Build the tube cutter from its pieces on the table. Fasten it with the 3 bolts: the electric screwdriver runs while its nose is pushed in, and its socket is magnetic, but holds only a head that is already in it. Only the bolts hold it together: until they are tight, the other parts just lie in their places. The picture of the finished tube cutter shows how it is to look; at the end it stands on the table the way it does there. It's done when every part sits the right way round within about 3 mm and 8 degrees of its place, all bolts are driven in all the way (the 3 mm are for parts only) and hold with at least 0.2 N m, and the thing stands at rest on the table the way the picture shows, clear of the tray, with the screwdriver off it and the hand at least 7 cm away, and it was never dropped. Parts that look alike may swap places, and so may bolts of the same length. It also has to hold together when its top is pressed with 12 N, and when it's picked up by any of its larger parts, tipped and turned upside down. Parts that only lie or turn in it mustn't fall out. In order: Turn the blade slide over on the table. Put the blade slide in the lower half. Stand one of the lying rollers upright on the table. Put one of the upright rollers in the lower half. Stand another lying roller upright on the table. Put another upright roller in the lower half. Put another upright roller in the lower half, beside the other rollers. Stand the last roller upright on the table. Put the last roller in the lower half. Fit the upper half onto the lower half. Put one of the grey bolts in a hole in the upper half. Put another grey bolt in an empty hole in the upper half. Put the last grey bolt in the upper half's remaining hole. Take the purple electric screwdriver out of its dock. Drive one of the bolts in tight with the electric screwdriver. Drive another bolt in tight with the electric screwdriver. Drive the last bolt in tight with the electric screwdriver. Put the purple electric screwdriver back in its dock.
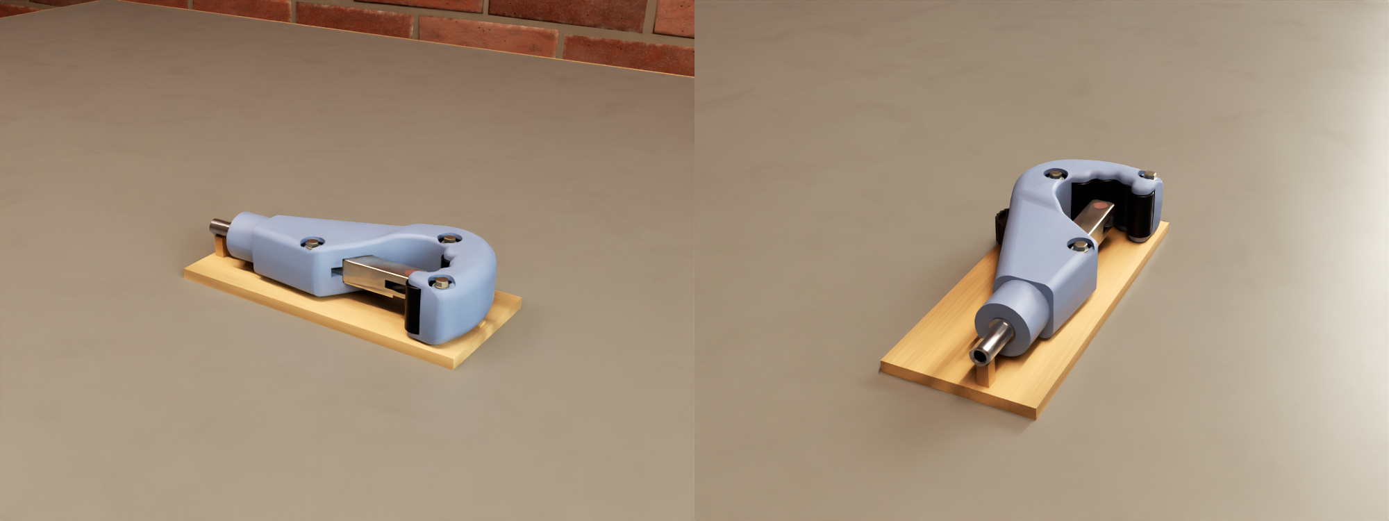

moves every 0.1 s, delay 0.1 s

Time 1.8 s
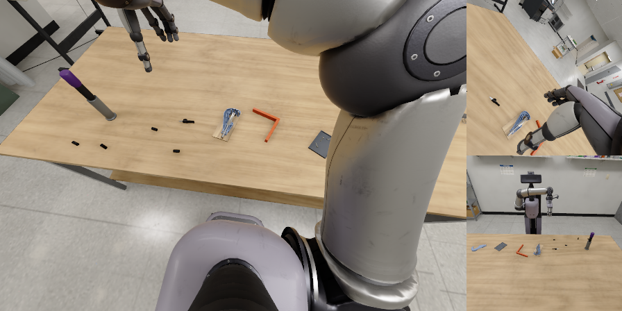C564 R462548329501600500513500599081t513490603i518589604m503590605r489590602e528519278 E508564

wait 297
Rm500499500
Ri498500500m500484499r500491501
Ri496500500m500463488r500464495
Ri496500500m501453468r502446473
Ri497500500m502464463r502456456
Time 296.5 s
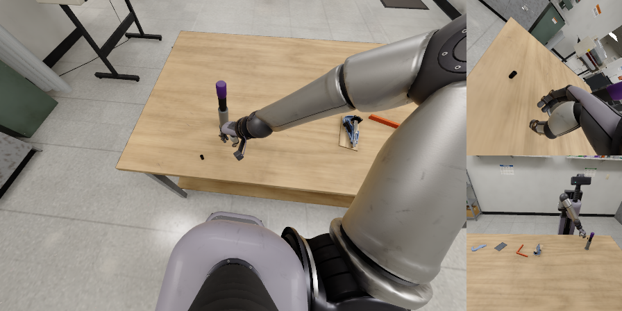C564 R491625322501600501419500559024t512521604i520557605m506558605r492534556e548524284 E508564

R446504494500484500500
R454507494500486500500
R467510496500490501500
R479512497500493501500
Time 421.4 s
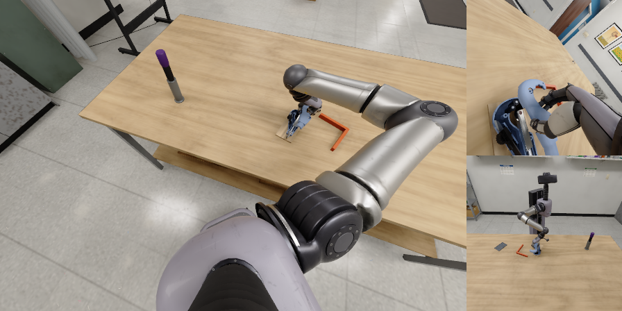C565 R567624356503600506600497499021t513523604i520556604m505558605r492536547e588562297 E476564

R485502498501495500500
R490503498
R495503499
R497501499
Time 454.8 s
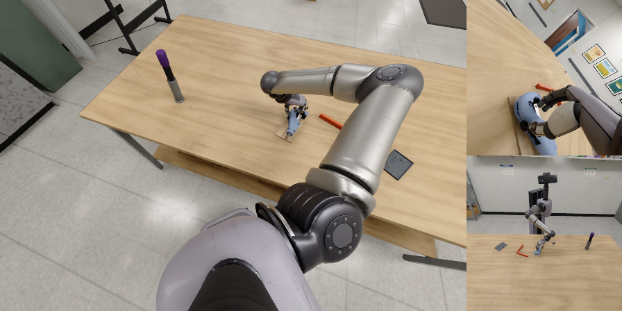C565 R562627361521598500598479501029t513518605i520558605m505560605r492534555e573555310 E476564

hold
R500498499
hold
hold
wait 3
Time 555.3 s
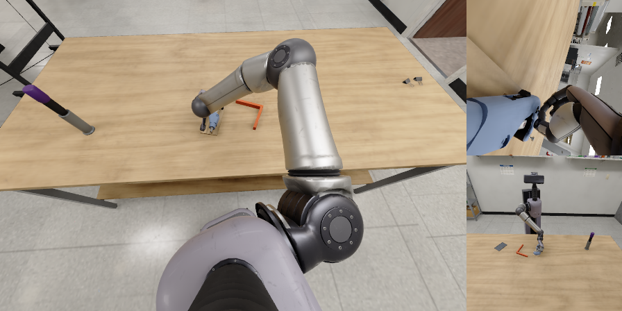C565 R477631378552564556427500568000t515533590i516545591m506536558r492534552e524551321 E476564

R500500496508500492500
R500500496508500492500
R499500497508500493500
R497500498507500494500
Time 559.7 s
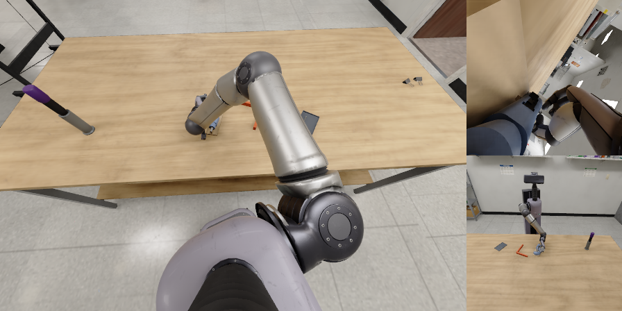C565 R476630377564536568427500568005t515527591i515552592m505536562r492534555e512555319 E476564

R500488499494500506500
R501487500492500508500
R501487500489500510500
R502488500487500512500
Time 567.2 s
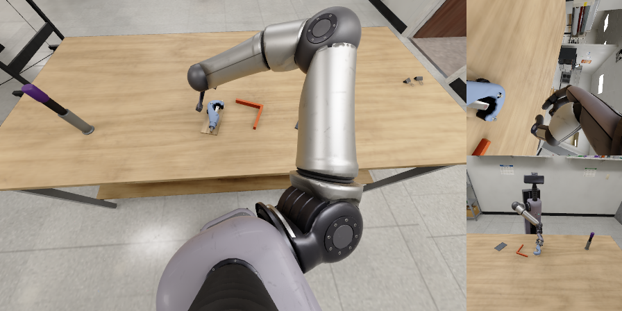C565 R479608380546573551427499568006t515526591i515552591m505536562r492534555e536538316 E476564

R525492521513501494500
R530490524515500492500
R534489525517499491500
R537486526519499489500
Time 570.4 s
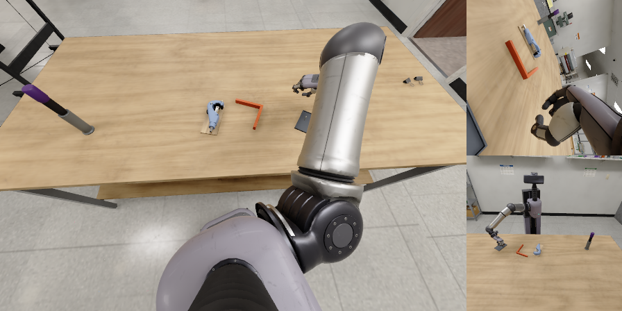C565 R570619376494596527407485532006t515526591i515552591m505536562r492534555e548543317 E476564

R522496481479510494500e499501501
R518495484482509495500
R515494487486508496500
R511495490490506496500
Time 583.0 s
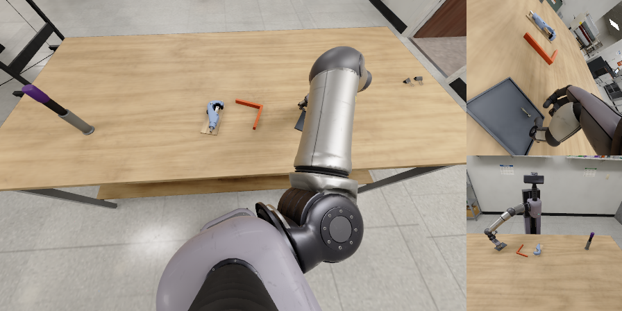C565 R580635368505600498413505548021t514516592i513564592m505536562r492534555e550553320 E476564

R509494491t499479511i500519510
R513494488500500499500t501481507
R516495487t500488502i501505500
R516496486t500495499
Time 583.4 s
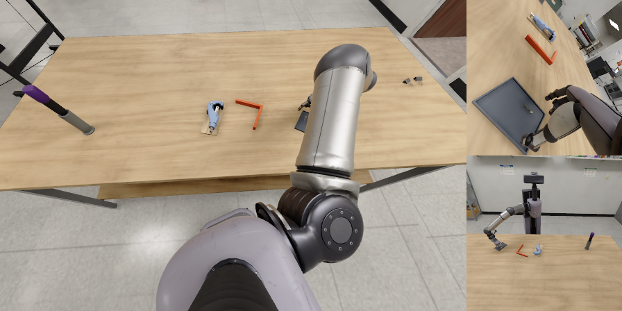C565 R584633365505600498413506548057t513492604i512587604m505536562r492534555e552551319 E476564

R513499487499500499500
R509503491
R504505495
R501505498
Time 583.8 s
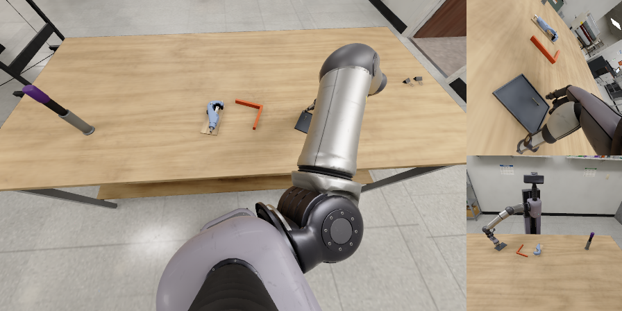C565 R588634361506600497413507548060t513490603i513589604m505536562r492534555e554552319 E476564

R500503499
hold
hold
hold
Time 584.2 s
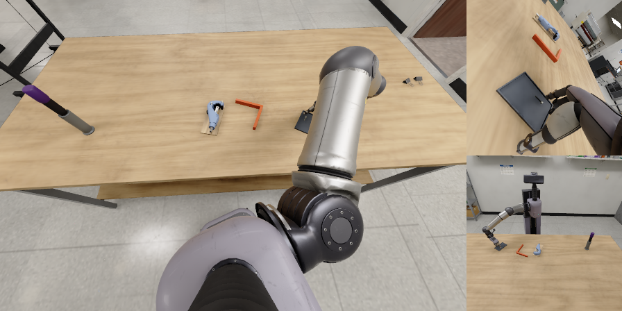C565 R589635361506600497413507548061t513490603i513589604m505536562r492534555e554553319 E476564

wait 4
R499499499
R499500499
R499502498
R499504498
R499505497
R499504497
R498503497
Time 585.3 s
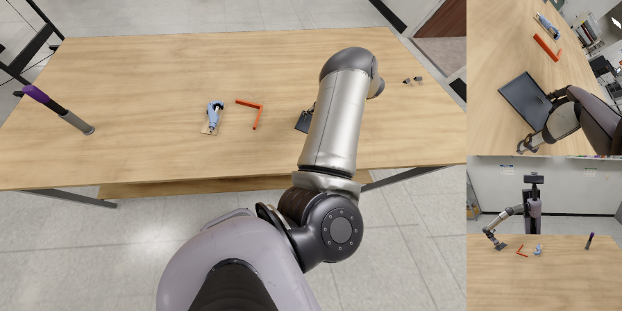C565 R589637360506600497413507548061t513490603i513589604m505536562r492534555e554553319 E476564

R498502498
R498501498501499500500
R499500499
hold
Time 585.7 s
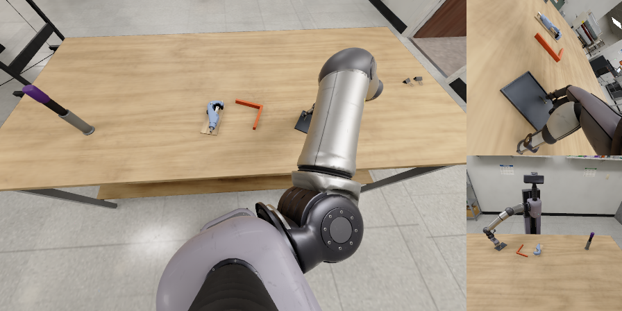C565 R588638360506600497412507548061t513490603i513589604m505536562r492534555e554553319 E476564

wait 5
R500499499
R501499499
R502499498
R503499497
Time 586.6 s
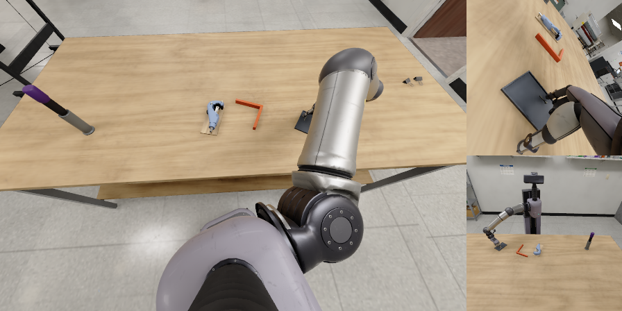C565 R589638360506600498412507548061t513490603i513589604m505536562r492534555e554553319 E476564

R504499496
R505499496
R505499496
R505499496
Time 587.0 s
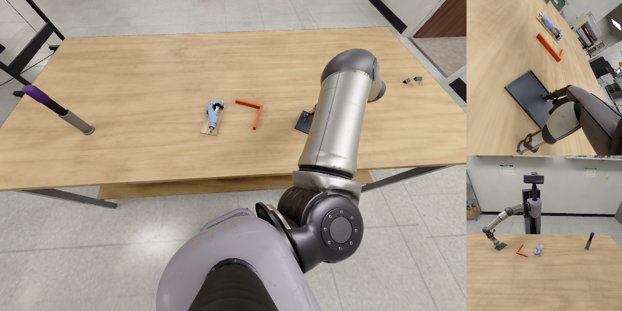C565 R590638359506600498412506547061t513490603i513589604m505536562r492534555e555554318 E476564

R504496496
R503492497t500503501i500498501
R500488500t500509500i500491501
R496486503t500514495i500489497
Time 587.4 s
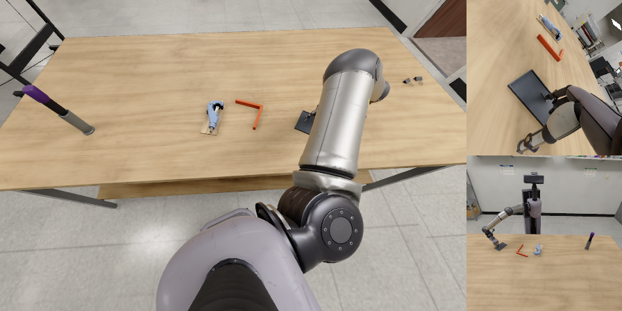C565 R592636358506600498412507548056t513493604i513586605m505536562r492534555e556553318 E476564

R491489508t500515489i500488492
R487494513500501500500t500512488i500489487
R484498517500501501500t500510491i500490490
R483501517t501510495i501490494
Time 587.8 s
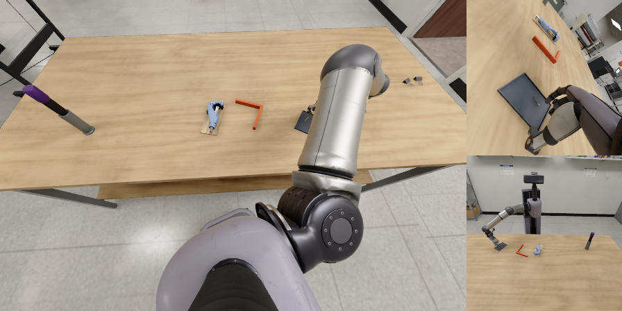C565 R588633362506600497413506548030t513510592i513569593m505536562r492534555e553552319 E476564

R484503515t501509498i501490498
R487504512t501512500i501488500
R491504508t501509500i501490500
R495503504t501505500i501495500
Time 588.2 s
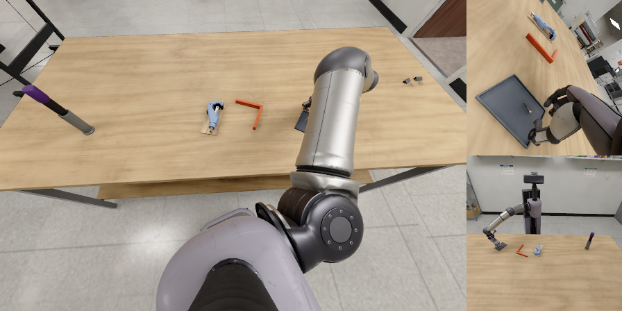C565 R583635367505600497413506548009t514524591i514555592m505536562r492534555e551554320 E476564

R498502501t500503500i500497500
Rt499495499i501496498
Rt500502498i502490496m500500498r500500498
Rt501510494i503485492m501500497
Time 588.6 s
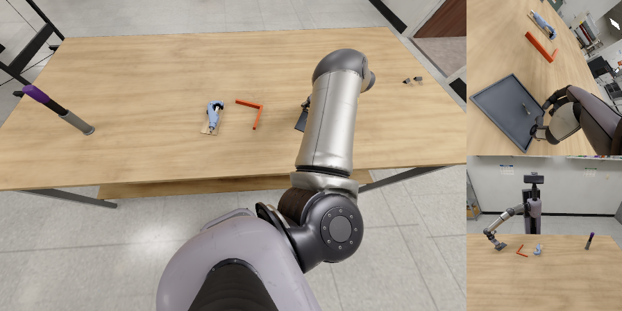C565 R583635367505600497413506548006t514524589i516548589m505536561r492534554e551554320 E476564

Rt501513495r500500497
Rt500496502i498508504m500500499r500500499
Rt500495503m500500502r500500502
Rt500495503i498510505
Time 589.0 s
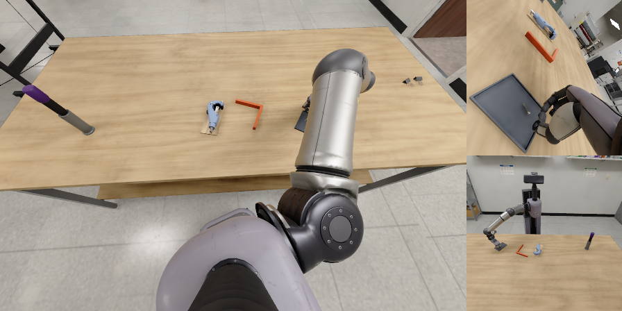C565 R583635367505600497413506548005t515526590i515551591m505536560r492534554e551554320 E476564

Rm500500502
Rm500500502
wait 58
R499499499500501500500t500503500i500498500
R499500498500504500500t500503499i500497499
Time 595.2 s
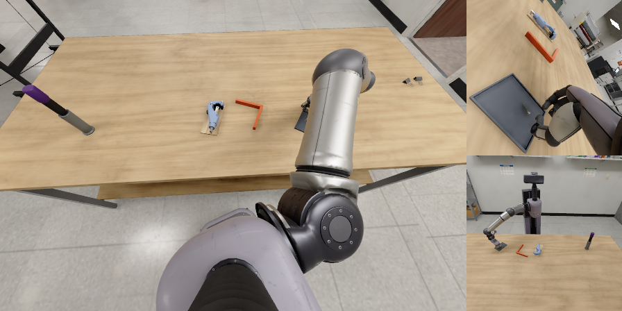C565 R583636367505600497413506549006t515526590i515553592m506536562r492534555e551554320 E476564

R499501496501508500500t500507497i501493497m500500498r500500498
R499502495501511500500t501510495i502490495m500500497
R498502494501514501500t501509496r500500497e497490497
R498503493500516501500t499496503i499504503m500500499r499500500
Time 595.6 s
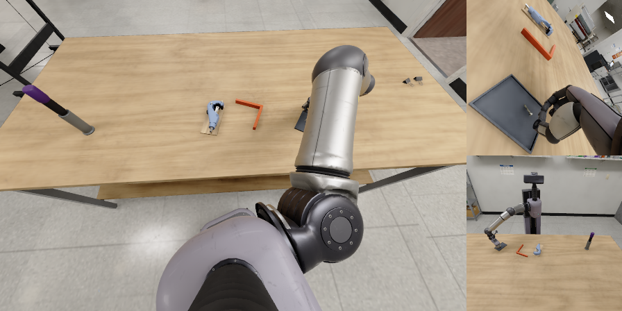C565 R583636366505600498419505559000t515534587i516545588m506536560r492534553e550552320 E476564

R497503493500517500500t499494503m500500502r500500502
R498503494500516500500
R498503495500516500500
R498504495500515500500t500499501m500501501r500500501
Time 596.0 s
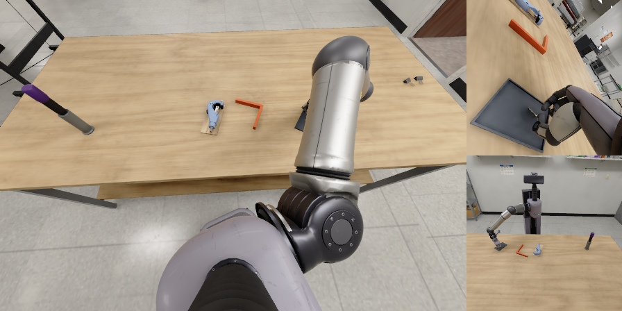C565 R582637364503600497432505574002t514529590i515550592m506536562r492534555e548548319 E476564

R498505496500513500500
R498505497
R499505498
R499504499
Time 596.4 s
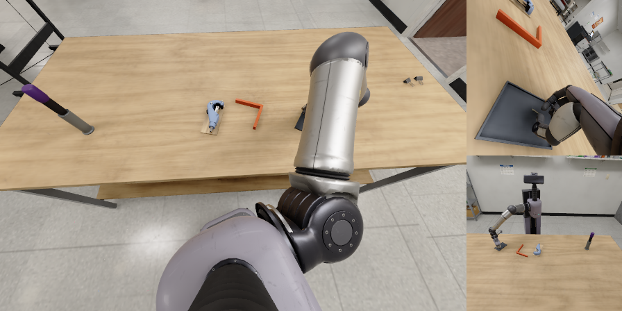C565 R582640362503600496441505581003t514528591i515550592m506537562r492534555e547547319 E476564

R499504499
R499503499
R499502499
R499502499
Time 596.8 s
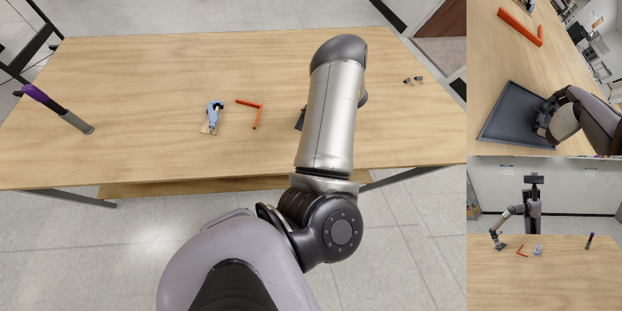C565 R582641362503600497441504581003t514528591i515550592m506537562r492534555e547548319 E476564

R499502499
R500502499
R500502499
R500503499
R500499499
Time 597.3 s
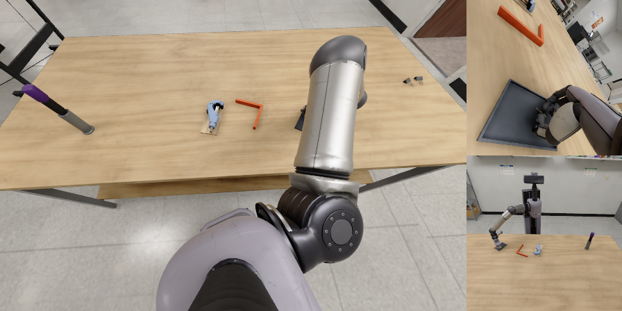C564 R582642363503600497441504581003t514528591i515550591m506537562r492534555e547549319 E476564

hold
Ri500501501
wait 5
R499501499
hold
R500502499
R500501499t501501499i499500500
Rt500504498i500497499m500500499r500500499
Rt501506497i501495498m500500497r500500497
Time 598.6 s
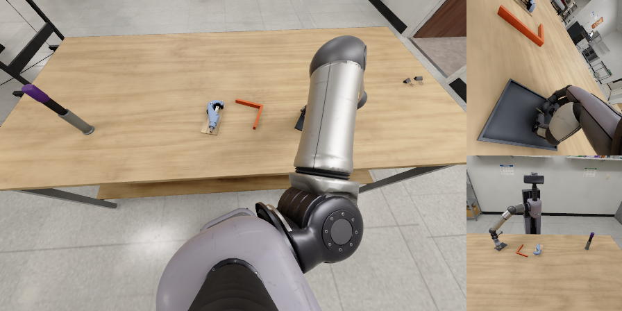C564 R582641363503600497441504581002t515529590i515550591m506537562r492534555e547549319 E476564

Rt501506498i501494498
Rm500500497
Rm500500497r500500498
R499500500t500501500i500499500r500500498
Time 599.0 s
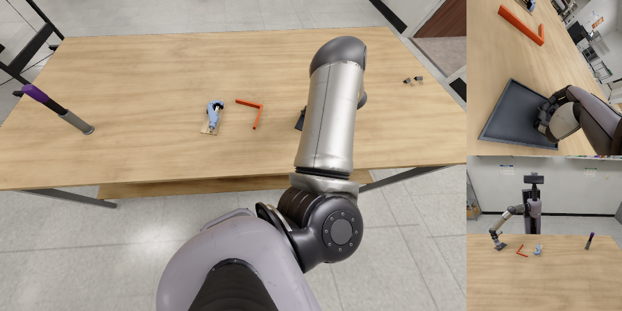C565 R582642362503600497441505581000t515534589i516545590m506537558r492534552e547549319 E476564

Rm500500497r500500498
Rt500500501i500500501r500500498
Rt500499501i500501501m500500499r500501499
R499501499m500500501r500501500
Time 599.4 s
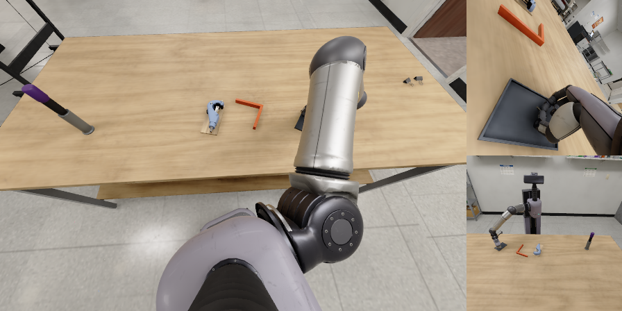C564 R582642363503600497441504581000t515533589i516545590m506537555r492534550e547549319 E476564

Rm500500503r500500502
Rt500501500i500500501
Rt500503499i500499500r500500501
R499500500m500500499r500500499
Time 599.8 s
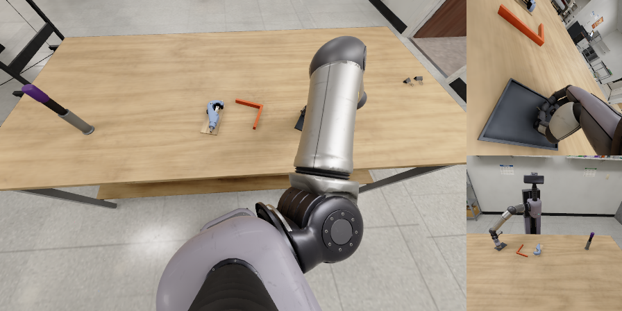C564 R582642362503600497441504581000t515533589i516545590m506537558r492534552e547549319 E476564

hold
hold
hold
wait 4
Re487512506
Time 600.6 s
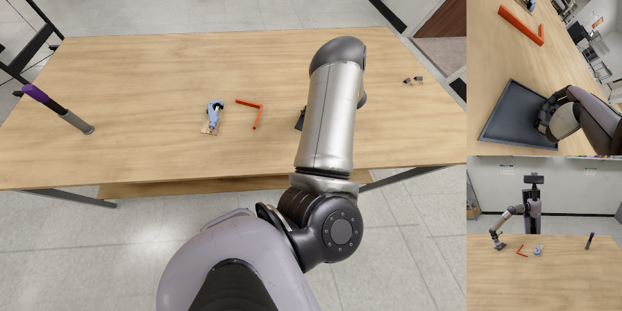C564 R582642363503600497441504581000t515534589i516545590m506537557r492534550e547549319 E476564

hold
hold
Rt500502499
hold
